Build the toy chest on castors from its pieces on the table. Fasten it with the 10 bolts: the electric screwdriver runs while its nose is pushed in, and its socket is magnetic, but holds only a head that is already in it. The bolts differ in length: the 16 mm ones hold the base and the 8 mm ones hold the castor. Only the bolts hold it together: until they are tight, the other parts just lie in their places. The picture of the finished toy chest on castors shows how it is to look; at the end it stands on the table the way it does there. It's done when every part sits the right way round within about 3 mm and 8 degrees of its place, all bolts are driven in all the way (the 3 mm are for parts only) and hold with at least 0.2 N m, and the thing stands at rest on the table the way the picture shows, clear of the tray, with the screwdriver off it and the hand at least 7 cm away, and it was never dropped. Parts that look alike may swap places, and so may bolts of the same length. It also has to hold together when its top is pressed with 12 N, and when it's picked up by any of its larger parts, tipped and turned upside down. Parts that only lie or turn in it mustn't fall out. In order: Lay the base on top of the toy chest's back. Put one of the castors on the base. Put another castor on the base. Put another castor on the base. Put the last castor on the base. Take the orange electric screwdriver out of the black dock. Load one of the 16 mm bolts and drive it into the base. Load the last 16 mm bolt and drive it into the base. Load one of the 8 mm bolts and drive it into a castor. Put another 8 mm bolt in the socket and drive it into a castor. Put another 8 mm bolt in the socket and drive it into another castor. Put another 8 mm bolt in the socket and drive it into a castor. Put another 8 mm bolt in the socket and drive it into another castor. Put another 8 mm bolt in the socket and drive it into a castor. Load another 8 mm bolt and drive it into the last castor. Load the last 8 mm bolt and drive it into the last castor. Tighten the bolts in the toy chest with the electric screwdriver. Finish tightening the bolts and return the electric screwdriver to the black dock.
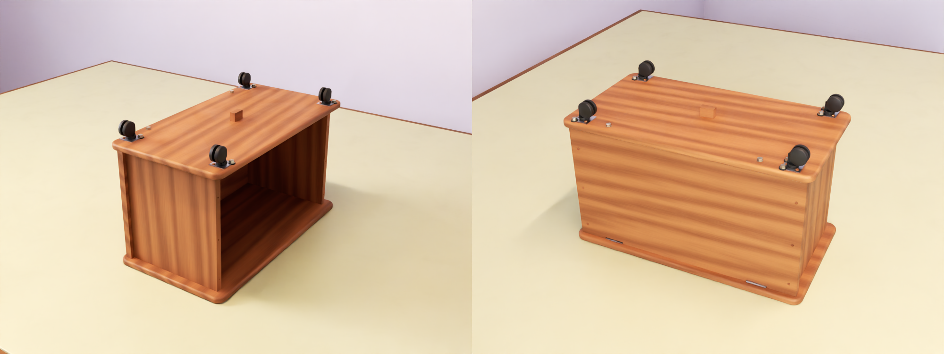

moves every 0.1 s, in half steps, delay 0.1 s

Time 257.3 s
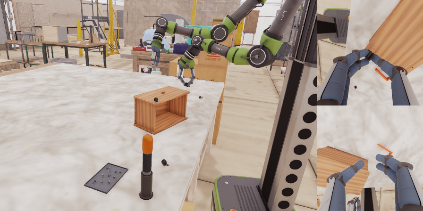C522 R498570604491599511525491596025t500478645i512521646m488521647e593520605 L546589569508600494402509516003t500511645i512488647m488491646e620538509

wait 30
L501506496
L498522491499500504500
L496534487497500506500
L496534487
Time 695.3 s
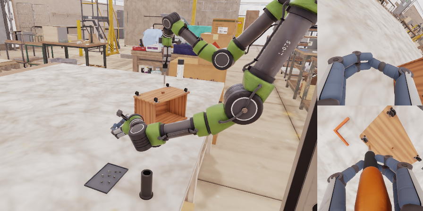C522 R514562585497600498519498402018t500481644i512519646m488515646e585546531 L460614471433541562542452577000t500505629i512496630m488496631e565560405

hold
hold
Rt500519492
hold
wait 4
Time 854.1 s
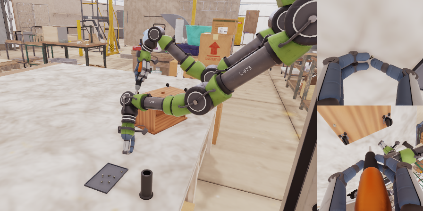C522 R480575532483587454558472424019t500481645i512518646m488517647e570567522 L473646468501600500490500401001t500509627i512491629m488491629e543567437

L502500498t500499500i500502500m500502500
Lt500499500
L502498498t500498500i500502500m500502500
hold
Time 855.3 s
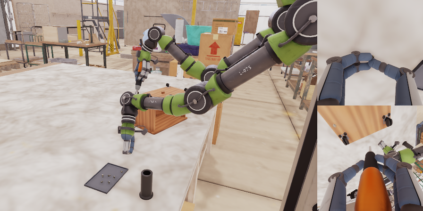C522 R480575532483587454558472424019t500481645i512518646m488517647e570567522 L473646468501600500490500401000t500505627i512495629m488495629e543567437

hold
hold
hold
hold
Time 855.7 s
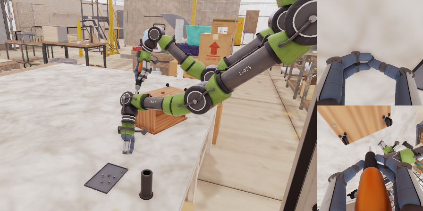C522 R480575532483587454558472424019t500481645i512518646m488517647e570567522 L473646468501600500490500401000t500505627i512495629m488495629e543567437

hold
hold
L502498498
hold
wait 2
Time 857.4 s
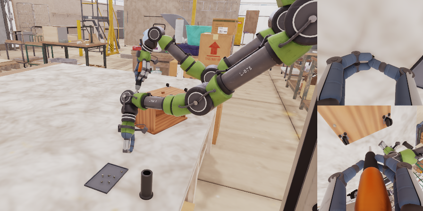C522 R480575532483587454558472424019t500481645i512518646m488517647e570567522 L473644468501600500490500401000t500505628i512495629m488495630e543567437

L501470496
L503476496t500498499m500502499
hold
hold
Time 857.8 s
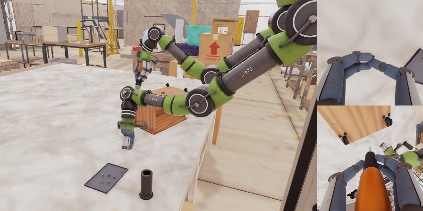C522 R480575532483587454558472424019t500481645i512518646m488517647e570567522 L473640468500600500490500401000t500505628i512496630m488496630e544569436

hold
hold
Lt500498500
hold
Li500502499
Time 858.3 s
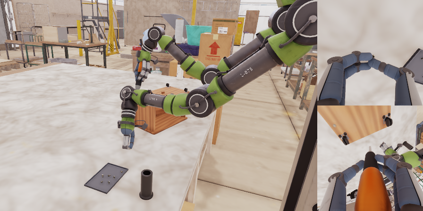C522 R480575532483587454558472424019t500481645i512518646m488517647e570567522 L473640468501600500490500401000t500505628i512495630m488496630e544569436

hold
Lm500502499
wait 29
L500496498502498500500
L496492501507494503500
L487486504517486507500
L472478507532472514500
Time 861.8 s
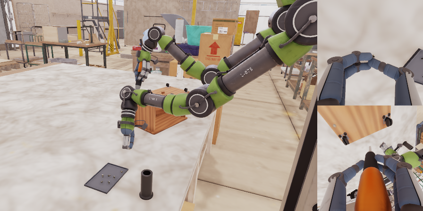C522 R480575532483587454558472424019t500481645i512518646m488517647e570567522 L472639468500600501491501400000t500505628i512495630m488496630e544569436

L460470508545458519500
L451460511559446520500
L449456512566438517500
L449452512568432509500
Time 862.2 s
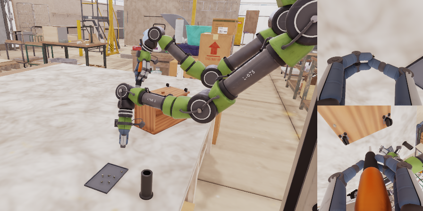C522 R480575532483587454558472424019t500481645i512518646m488517647e570567522 L466635470489597523511524404000t500505628i512495630m488496630e545572430

L451454513567430501500
L453456513565428490500
L459460512563428482500
L466466510560430473500
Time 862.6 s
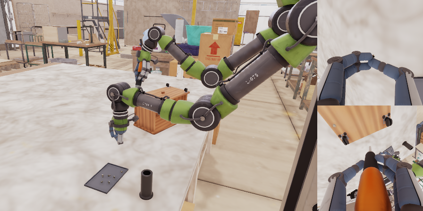C522 R480575532483587454558472424019t500481645i512518646m488517647e570567522 L457627474471582550545558432000t500505628i512495630m488496630e544575422

R503496496 L472472507559430467500
R499496485500498502500 L479476502557432458500
R492498468500496502500 L488480500554434451500
R480496437501492504500 L496486497553438447500
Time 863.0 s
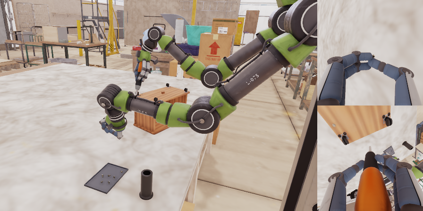C522 R480575531483587454559472424019t500481645i512518646m488517647e570567522 L451622476461569562576562479000t500505628i512496630m488496630e541574417

R469496406503488505500 L503490496550440442500
R460498382503486507500 L509494494549444436500
R458504370502484509500 L516496493548448432500
R456506369502484509500 L524500490547452428500
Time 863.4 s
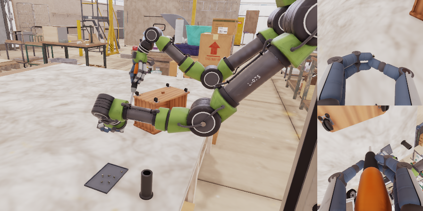C522 R475575518483587454564474427019t500481645i512518646m488517647e568566516 L450620475460563566592532525000t500505628i512496630m488496630e541574413

R457510375502484509500 L531504488545456425500
R463518397503488507500 L536510485544458423500
R474526422501492506500 L538510485541462424500
R487524453 L538502491535470434500
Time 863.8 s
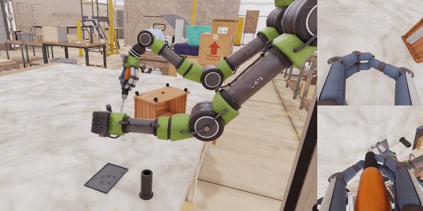C522 R466578496484587454571478433019t500481645i512518646m488517647e565564506 L455621473469561572584481552000t500505628i512496630m488496630e542576408

R496518477 L537490499528478448500
R502510492 L525482507518488469500
L517482509509494485500
hold
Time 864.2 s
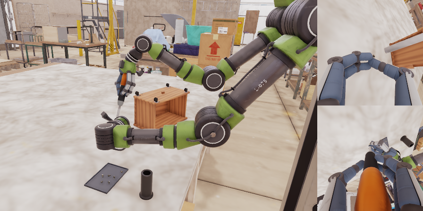C522 R464582490483587454573479434019t500481645i512518646m488517647e566565503 L460621472478557579563447557000t500505628i512496630m488496630e546579406

hold
hold
hold
hold
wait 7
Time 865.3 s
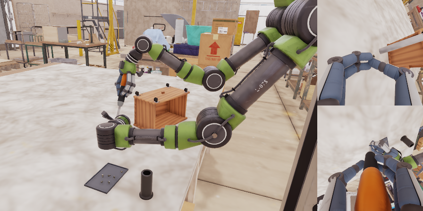C522 R464582490483587454573479434019t500481645i512518646m488517647e566565503 L461619473478557579561445556000t500505628i512496630m488496630e546580406

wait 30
R502496502
R498504508497494495500
R493510515491488492500
R488516518490484490500
R488516518487486491500
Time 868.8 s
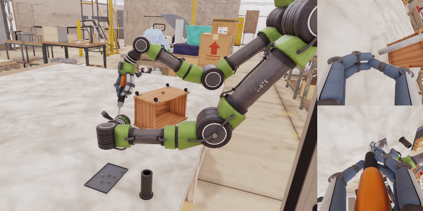C522 R463584491488586451574475438019t500481645i512518646m488517647e565564504 L461619473478557579561445556000t500505628i512496630m488496630e546580406

R492514511491490494500
R497510504 L504496501
R503506496
R503504494 L504496499
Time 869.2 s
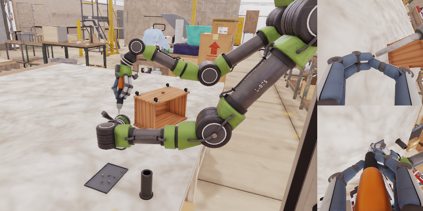C522 R462587493494584446577470444019t500481645i512518646m488517647e562560507 L461619473478557579561445556000t500505628i512496630m488496630e546580406

R503502496
R502502498500498502500
R502500500501490506500
R504500503502484511500
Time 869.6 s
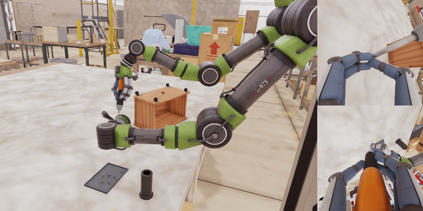C522 R461588492493584446577470444019t500482645i512519646m488517647e562560507 L461619473478557579561445556000t500505628i512495630m488496630e546580406

R502498502501496504500
R502498500500512492500
R502496498499526484500
R504494499499526484500 L502496500
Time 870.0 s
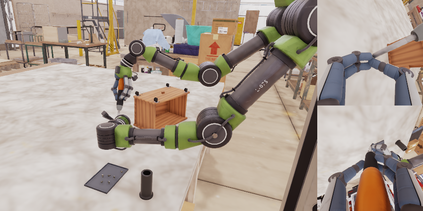C522 R461588492494584446578470445019t500482645i512519646m488517647e562561507 L461619473478557579561445556000t500505629i512495630m488496630e546580406

R506496499501510496500
R508498502500488508500
R506500503503472517500 Lt500498499
R503500505503470517500
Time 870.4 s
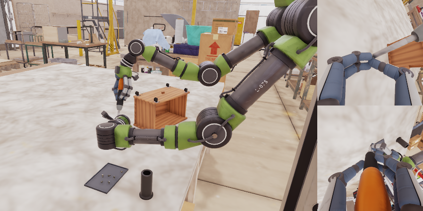C522 R462588492493584446575469442019t500482645i512518646m488517647e562560506 L461619473478557579561445556000t500505628i512495630m488496630e546580406

R502500502501490506500
R502498500499512494500 Li500503499
R502498498498522487500
R502498498500518490500 Lm500503499
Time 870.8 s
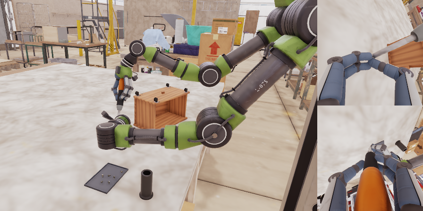C522 R462588492493584446578471445019t500482645i512519646m488517647e562561507 L461619473478557579561445556000t500504628i512495631m488496630e546580406

R502498498499510494500 Lm500502499
Lm500503499
Lt500498499
hold
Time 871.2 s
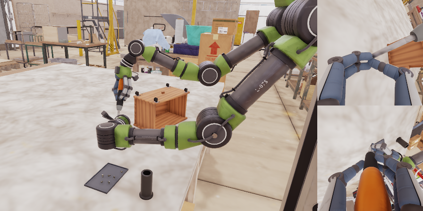C522 R461588492493584446574468441019t500482645i512518646m488517647e562560506 L461619473478557579561445556000t500504628i512495631m488496630e546580406

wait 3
Lt500499499m500502499
Lt500499500
hold
L502498498i500502499
L503502496
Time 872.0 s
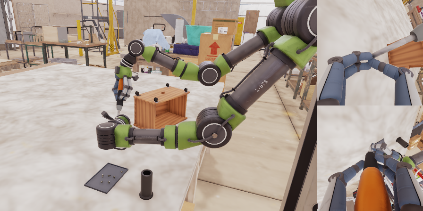C522 R461588492493584446574468441019t500482645i512518646m488517647e561560506 L461619473478557579561445556000t500504628i512495631m488496630e546580406

L501506494
R504498501 L502510492t500499500
R504496501502500500500 L502512492t500501500i500501499m500501500
L502512492
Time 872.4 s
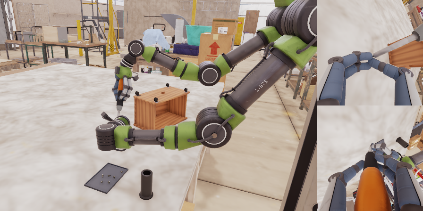C522 R461588492493584446574468441019t500482645i512518646m488517647e562560506 L461620472478557579561445556000t500504629i512496631m488496631e546579406

L503510494
Lt500499500
L504494503
hold
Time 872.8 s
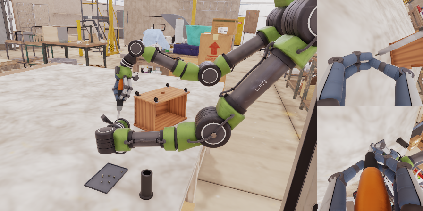C522 R462588492493584447574468440019t500482645i512518646m488517647e562560506 L461622471478557579561445556000t500505629i512496631m488496631e545579405

hold
hold
hold
hold
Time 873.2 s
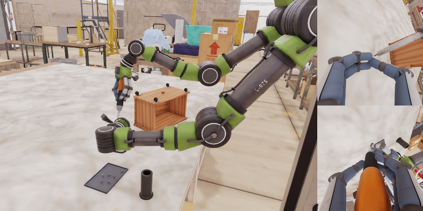C522 R462588492493584447574468440019t500482645i512518646m488517647e562560506 L461622472478557579561445556000t500505629i512496631m488496631e546579406

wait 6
L502496500
R504490501 L502490500
R504478501e498478502 L502478500e494478501
R504462501e498460502 L504462501e494460501
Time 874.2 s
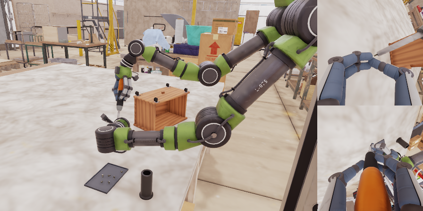C522 R462588492493584447574468440019t500482645i512518646m488517647e562560506 L461621472478557579561445556000t500505629i512496631m488496631e546579406

R504444501e498440502 L504446501e494440501
R504432501e498428502 L504434501e494428501
R504422501e496420501 L504424501e494418501
R502416500e498412502 L504418501e494410501
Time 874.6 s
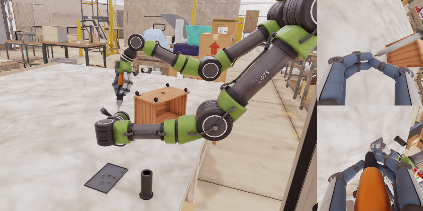C522 R462580492493584447574468440019t500482645i512518646m488517647e562553506 L461614472478557579561445556000t500505629i512496631m488496631e546572406

R502416502e500406502 L504416501e494402501
R502418502e502404502 L504420501e494398501
R504426501e504408501 L504428499e494398501
R506438501e508418502 L504440499e494404501
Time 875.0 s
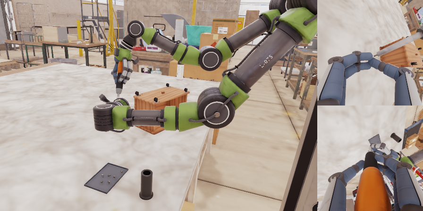C522 R461567492494584447574468440019t500482645i512518646m488517647e560541506 L460600472479557580562444556000t500505629i512496631m488496631e546562406

R506456501e508430502 L506454499e494416501
R506474501e508448502 Le494434501
L506488501
hold
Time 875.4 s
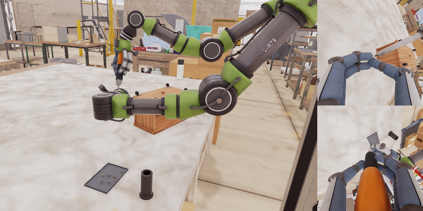C522 R462559492494584447574468440019t500482645i512518646m488517647e561532506 L460592471479557580562445556000t500505629i512496631m488496631e546552405

hold
hold
hold
hold
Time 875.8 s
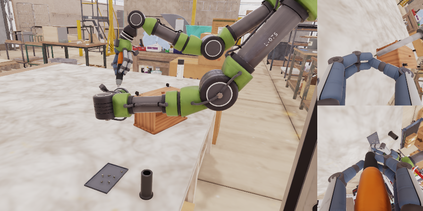C522 R462559492493584447574468440019t500482645i512518646m488517647e562530506 L461592472478557579561445556000t500505629i512496631m488496631e546550406

hold
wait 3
R504492503
R503484507
R506472520
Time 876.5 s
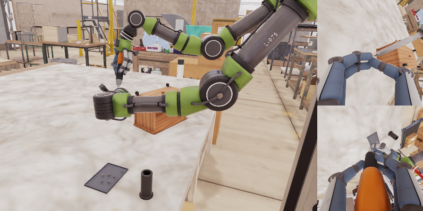C522 R462558492493584447574468440019t500482645i512518646m488517647e562530506 L461592472478557579561445556000t500505629i512496631m488496631e546550406

R515462538502502498500
R533464563505508497500
R554472588511514494500
R571484606516518493500
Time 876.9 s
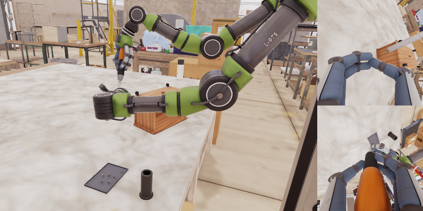C522 R463554497493585448573468439019t500482645i512519646m488517647e562530508 L461592471478557579561445556000t500505629i512496631m488496631e546550405

R578490611518520493500
R579496615518522491500
R581500620518522491500
R578500621518522491500
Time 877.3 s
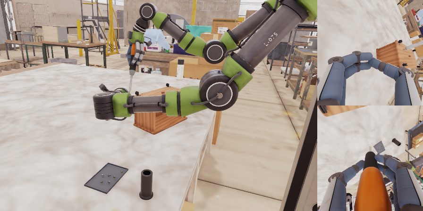C522 R475552515491590457564472428019t500482645i512518646m488517647e568537514 L461592472478557579561445556000t500505629i512496631m488496631e546550405

R578498623518522491500
R576494623518522491500
R576496623518522489500
R577496619520520490500
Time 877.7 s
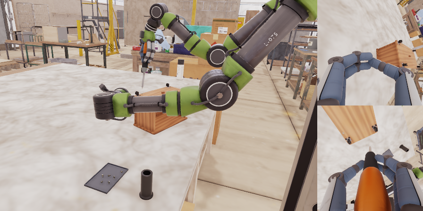C522 R488552536490594467552477418019t500482645i512518646m488517647e574541519 L461592472478557579561445556000t500505629i512496631m488496631e546550405

R577494615520520492500
R578494613520522492500
R578496613520522492500
R577498615518522491500
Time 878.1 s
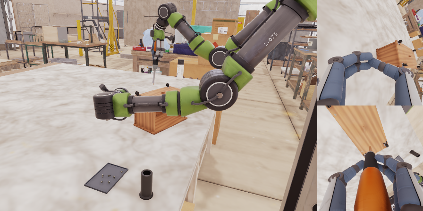C522 R501552556491597479540484410019t500482645i512518646m488517647e579544525 L461592472478557579561445556000t500505629i512496631m488496631e546550406

R577498617518522491500
R576498621518522491500
R574500622520522492500
R563510604518518491500
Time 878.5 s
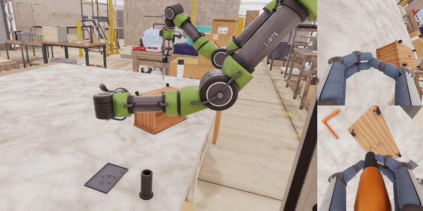C522 R514552576494599490527492404019t500482645i512518646m488517647e584545530 L461592472478557579561445556000t500505629i512496631m488496631e546550406

R545526570
R526534536507506497500
R512530511
R506516499
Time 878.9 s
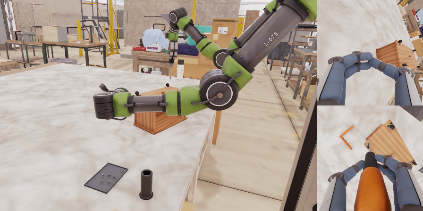C522 R523556591498600498519498402019t500482645i512518646m488517647e588547534 L461592472478557579561445556000t500505629i512496631m488496631e546550406

hold
hold
hold
hold
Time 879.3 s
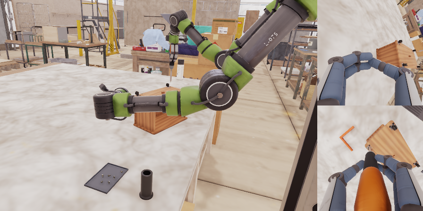C522 R524558591497600498519499402019t500482645i512518646m488517647e590548533 L461592472478557579561445556000t500505629i512496631m488496631e546550406

hold
hold
hold
hold
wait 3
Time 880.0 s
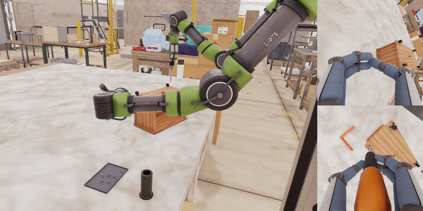C522 R524558591497600498519499402019t500482645i512518646m488517647e590548533 L461592472478557579561445556000t500505629i512496631m488496631e546550406

hold
hold
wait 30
R502502500
R504510503
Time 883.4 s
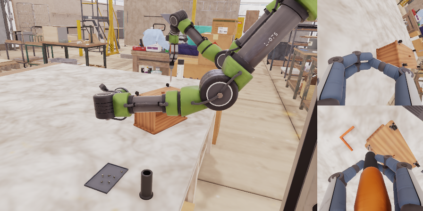C522 R524558591497600498519499402019t500482645i512518646m488517647e589548533 L461592472478557579561445556000t500505629i512496631m488496631e546550406

R504518503
R502522502
R500522500
R500520498
